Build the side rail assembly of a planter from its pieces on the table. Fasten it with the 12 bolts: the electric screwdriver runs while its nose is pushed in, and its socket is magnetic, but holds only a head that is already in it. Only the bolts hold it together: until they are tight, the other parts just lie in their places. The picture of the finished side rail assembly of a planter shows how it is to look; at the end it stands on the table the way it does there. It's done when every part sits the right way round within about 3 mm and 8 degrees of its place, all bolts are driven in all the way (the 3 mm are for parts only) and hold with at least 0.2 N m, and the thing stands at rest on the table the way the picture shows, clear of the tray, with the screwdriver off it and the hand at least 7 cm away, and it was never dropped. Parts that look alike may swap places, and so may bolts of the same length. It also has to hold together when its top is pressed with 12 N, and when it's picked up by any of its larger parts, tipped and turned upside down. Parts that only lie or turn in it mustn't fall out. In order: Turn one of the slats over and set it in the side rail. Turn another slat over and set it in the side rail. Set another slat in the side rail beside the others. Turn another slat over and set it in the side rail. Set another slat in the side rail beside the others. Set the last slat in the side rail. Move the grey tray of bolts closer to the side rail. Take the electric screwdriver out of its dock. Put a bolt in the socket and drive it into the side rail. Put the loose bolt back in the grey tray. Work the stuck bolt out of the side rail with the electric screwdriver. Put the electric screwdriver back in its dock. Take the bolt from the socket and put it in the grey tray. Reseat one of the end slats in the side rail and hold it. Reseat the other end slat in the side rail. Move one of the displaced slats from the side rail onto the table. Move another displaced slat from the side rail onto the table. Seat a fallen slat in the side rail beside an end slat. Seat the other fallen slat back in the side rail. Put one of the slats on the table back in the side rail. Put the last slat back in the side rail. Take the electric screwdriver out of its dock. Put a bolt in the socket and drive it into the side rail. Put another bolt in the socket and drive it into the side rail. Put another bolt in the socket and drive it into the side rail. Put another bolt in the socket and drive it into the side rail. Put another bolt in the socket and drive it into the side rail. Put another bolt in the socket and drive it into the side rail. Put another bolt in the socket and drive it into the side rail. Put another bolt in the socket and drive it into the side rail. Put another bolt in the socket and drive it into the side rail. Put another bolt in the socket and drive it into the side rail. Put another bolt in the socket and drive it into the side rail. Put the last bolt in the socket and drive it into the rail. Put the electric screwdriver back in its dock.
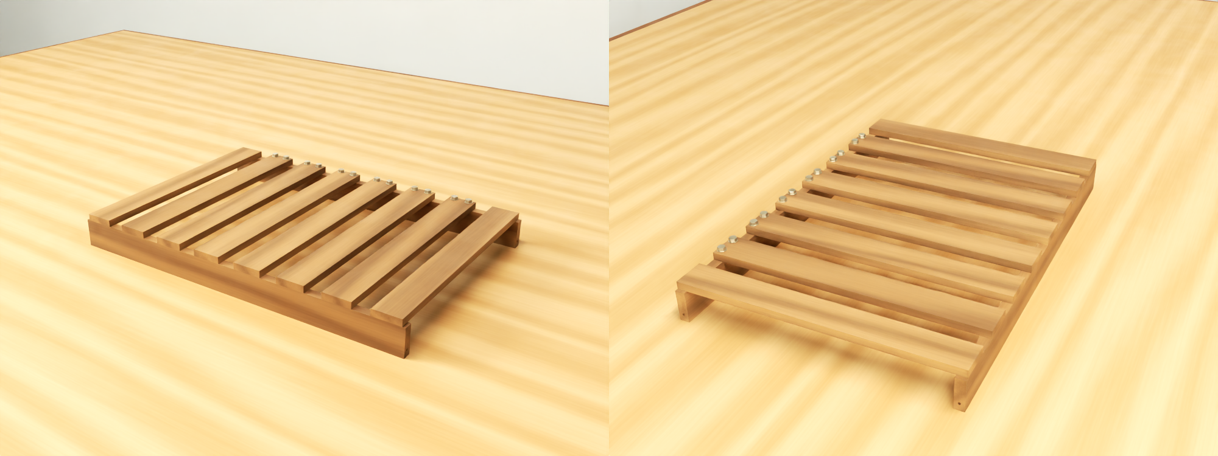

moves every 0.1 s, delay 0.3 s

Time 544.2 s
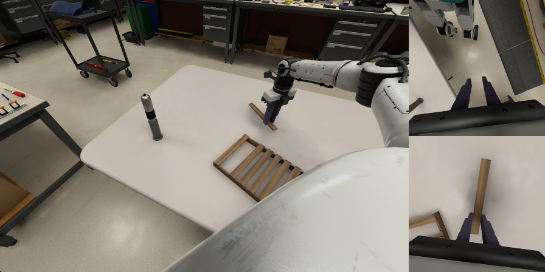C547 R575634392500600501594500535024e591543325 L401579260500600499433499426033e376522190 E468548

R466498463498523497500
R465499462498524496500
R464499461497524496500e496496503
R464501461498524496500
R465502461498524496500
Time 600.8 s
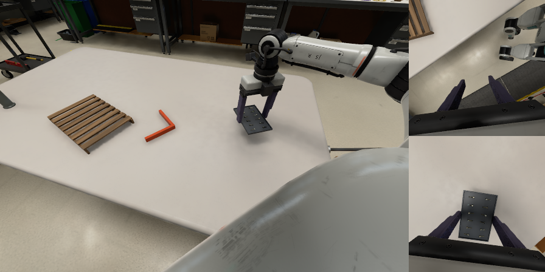C548 R547609370500600502597500524096e602539320 L393574263501600499575499434070e376523192 E468548

R482492464 L493491501500468500500e502493500
R484492466e499497501 L493491501500468500500
R486492472 L494491500500468501500
R488493478 L494492500500471501500
R492495485 L494494500500476500500
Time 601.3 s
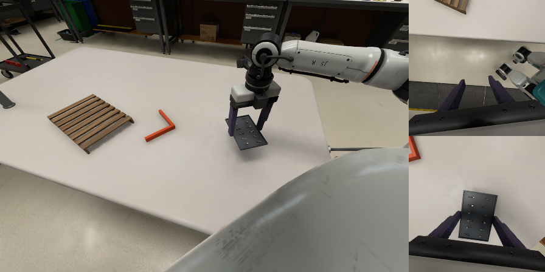C548 R537606350500600502597500524096e604539319 L390569264502600500600498491070e377520193 E468548

R496495491 L495495500500480500500
R498496495 L497497500500486500500
L498498500500492500500
hold
hold
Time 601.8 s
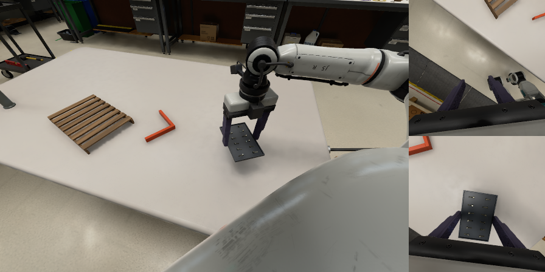C548 R531604337499600501597500524096e603538320 L386565264501600501588499547070e377518193 E468548

L500500499
hold
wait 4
B500500502
R497497500500499500500 L498500496500499500500 B500500510
R490497501500498500500 L496500489500497500500 B500500522
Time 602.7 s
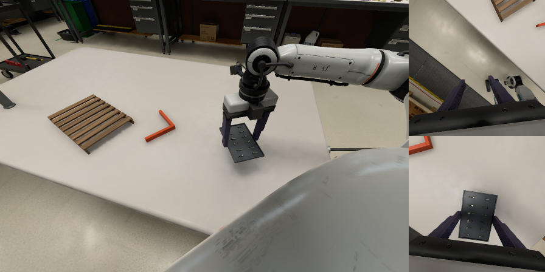C548 R530604337499600501597500524096e603538320 L386564264501600501585499553070e377518193 E468548

R483496502500496500500 L493500482501496500500 B500500534
R479496502500495500500 L492500479501495500500 B500500544
R479496502501496500500 L493500479500495500500 B500500554
R480497501501496500500 L494500480500496500500 B500500562
R482497501500496500500 L494499481500496500500 B500500568
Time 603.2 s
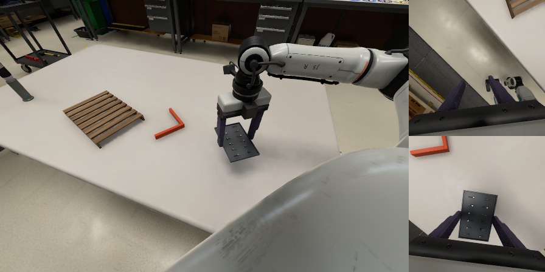C548 R524604338499600501595500530096e600539322 L384564257501600501582499558070e377519189 E468548

R485497500500496500500 L495499484500497500500 B500500572
R489497500 L497500488500497500500 B500500575
R493497500501498501500 L498500491499498500500 B500500576
R496496500 L499500494 B500500575
R499497499500500500500 L500500499 B500500571
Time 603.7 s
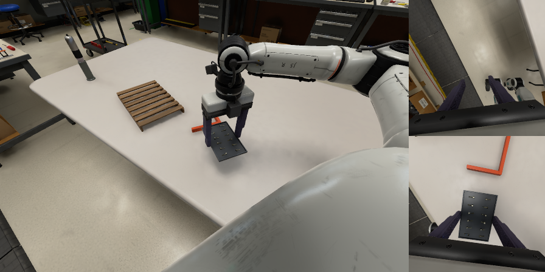C548 R515605334500600501593500537096e592540322 L381565243501600502577498564070e378523176 E468548

R503497499 L501500503500501500500 B500500566
R508497499500502500500 L502500507500502500500 B500500559
R512497499500503500500 L504500511500502500500 B500500551
R515497499500503500500 L505500514500503500500 B500500541
R517497499500504500500 L505499518500504500500 B500500530
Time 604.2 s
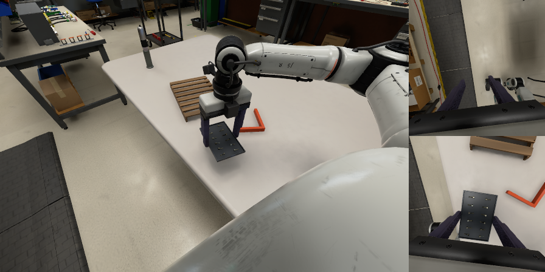C548 R513602337500600501592500539096e588538327 L380562244501600501576498565070e378521176 E468548

R520497498500505500500 L506499520500505500500 B500500518
R521497497500505500500 L508500522500505500500
R521497498500505500500 L508500521500505500500 B504500501
R516497498 L506500516 B510500500
R508498499500502500500 L503501509500502500500 B518500500
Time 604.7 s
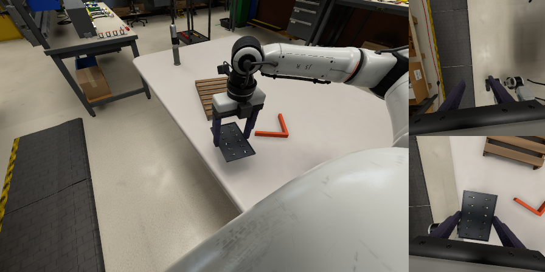C547 R523603338500600501596500530096e595538325 L382563257501600501582498558070e376520185 E468548

R502498499 L500501504 B525500500
R501497500 L500500502 B531500500
L500500501 B536500500
B542500500
B548500500
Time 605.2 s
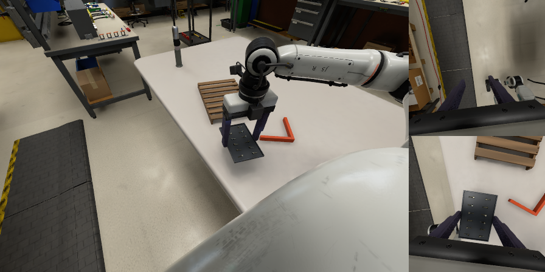C548 R528605337499600502597500524096e601540318 L384565265501600501585499553070e375520192 E468548

B553500500
B557500500
B561500501
B565500501
B567500500
